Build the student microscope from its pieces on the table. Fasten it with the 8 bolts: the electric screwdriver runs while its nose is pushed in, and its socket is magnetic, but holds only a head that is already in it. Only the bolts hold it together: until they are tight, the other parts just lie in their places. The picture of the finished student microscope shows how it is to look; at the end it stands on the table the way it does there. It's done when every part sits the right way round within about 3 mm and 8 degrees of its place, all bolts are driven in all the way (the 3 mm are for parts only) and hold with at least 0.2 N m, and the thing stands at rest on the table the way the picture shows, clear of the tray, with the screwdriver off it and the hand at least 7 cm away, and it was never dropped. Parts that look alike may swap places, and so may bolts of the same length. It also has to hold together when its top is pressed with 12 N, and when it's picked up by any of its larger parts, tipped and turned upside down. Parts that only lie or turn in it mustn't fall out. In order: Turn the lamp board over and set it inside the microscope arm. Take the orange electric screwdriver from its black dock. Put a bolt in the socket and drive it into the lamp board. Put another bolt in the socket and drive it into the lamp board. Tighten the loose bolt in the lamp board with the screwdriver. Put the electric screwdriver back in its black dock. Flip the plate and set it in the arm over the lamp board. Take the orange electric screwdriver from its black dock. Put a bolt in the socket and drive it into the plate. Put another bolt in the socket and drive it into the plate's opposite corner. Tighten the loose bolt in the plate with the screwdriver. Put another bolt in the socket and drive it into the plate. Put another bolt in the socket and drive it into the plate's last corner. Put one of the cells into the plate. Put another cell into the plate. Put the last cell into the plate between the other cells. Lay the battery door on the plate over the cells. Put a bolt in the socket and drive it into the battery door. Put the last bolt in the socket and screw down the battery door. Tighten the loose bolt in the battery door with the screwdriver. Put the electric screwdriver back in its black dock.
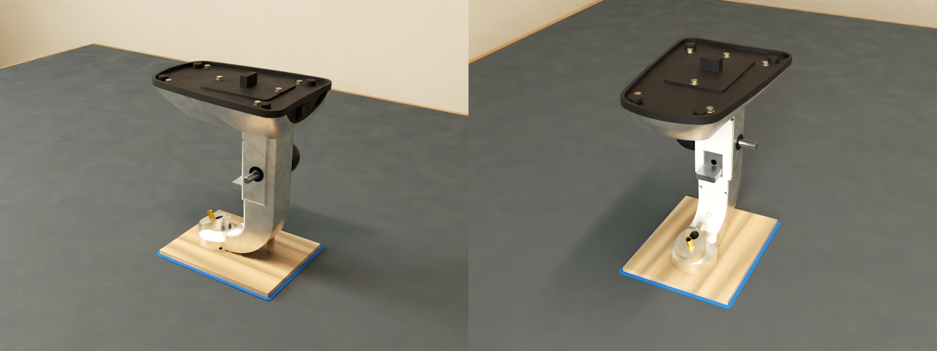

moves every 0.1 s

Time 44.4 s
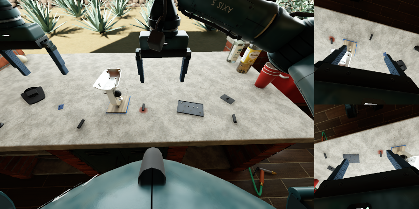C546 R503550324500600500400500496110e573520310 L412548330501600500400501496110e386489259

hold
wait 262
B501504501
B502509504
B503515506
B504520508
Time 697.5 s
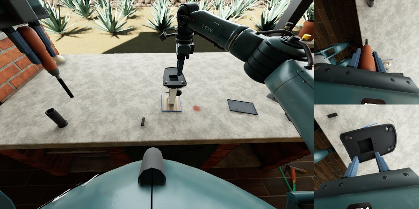C546 R524572374500600499506501600048e564528312 L424533324500600500531500595034e382502266

hold
R499501500
R500500500500500500500
hold
hold
hold
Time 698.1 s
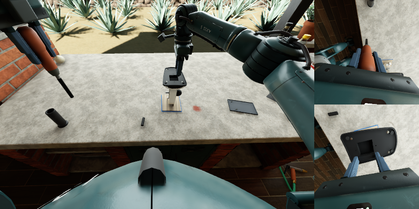C546 R523572375500600500500500600048e564528313 L424533324500600500531500595034e382502266

R500500500
hold
hold
hold
R500500500
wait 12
R500501500
R500503499
R500506499
R500506500
R500506501
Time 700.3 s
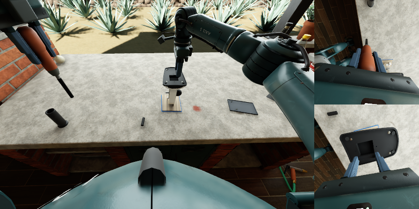C546 R523574374500600500500500600048e564529313 L424533324500600500531500595034e382502266

R500506500
R500506499
R500506499
R500505500
R500504500
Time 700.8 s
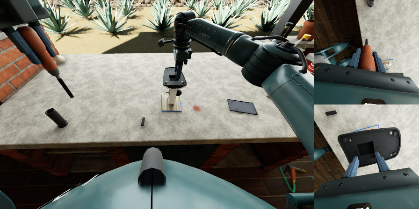C546 R523577374500600500500500600048e565530313 L424533324500600500531500595034e382502266

R499502500
R499502500
R499502500
R500503500
R500502500
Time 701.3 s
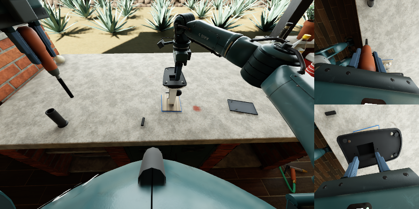C546 R523579374500600500500500600048e564531313 L424533324500600500531500595034e382502266

R500502501
R500502501501501500500
R500502500
R500502500
R500502500
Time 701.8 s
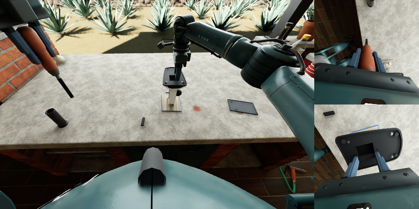C546 R523580375500600501501499600048e565532313 L424533324500600500531500595034e382502266

R500502500
R501502500
R501502499
R500503499
R500503500
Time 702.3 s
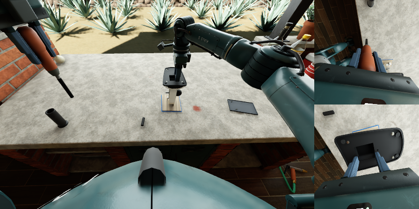C546 R523581375500600501501499600048e565532313 L424533324500600500531500595034e382502266

R500503500
R500503500
R500500500
hold
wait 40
R500500500500500500515
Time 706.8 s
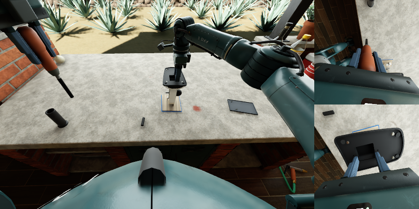C546 R523581375500600501501499600048e565532313 L424533324500600500531500595034e382502266

R500500500500500500506
hold
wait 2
R500499500
R500497500
R500492500
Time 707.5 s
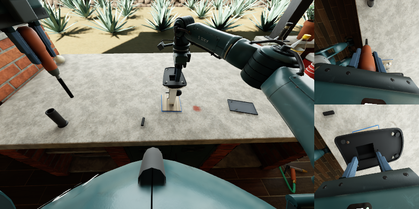C546 R523580375500600501501499600054e565532313 L424533324500600500531500595034e382502266

R499487499
R494483494
R487481489
R480482483
R474483477500501500508
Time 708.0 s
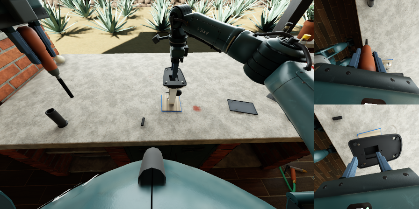C546 R516572369500600501501499600054e565528312 L424533324500600500531500595034e382502266

R467487474
R463491472499501500500
R462499472499501500500
R466507474
R469518476500501500500
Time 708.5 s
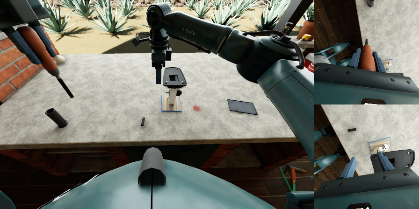C546 R499571355500600501503499600062e560528313 L424533324500600500531500595034e382502267

R472527479500502500500
R477535482
R481540485
R484545488499501501500
R484547488
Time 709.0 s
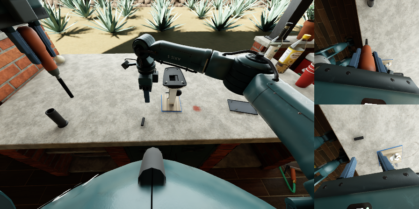C546 R488591347500600500505500600062e555537313 L424533324500600500531500595034e382502267

R485547488500501500500
R486544488
R489541490500501500500
R491539492
R493532495
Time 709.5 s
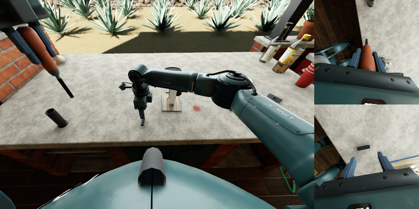C546 R482613342500600500506500600062e550548311 L424533324500600500531500595034e382502266

R496524497501501500500
R498515499
R499509499
R500504500
hold
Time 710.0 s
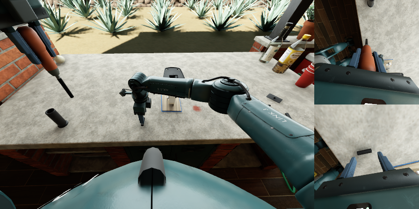C546 R481619341500600501507499600062e548552310 L424533324500600500531500595034e382502266

R500500500
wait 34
R499503498
R497507496
R497513495499501500500
R498517497
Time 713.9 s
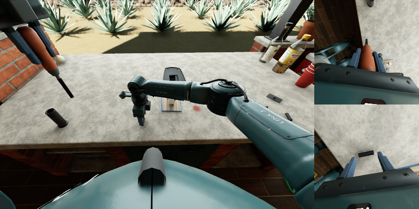C546 R480622340500600500508500600062e548554310 L424533324500600500531500595034e382502267

R499515498
R499510499
R499505500
hold
hold
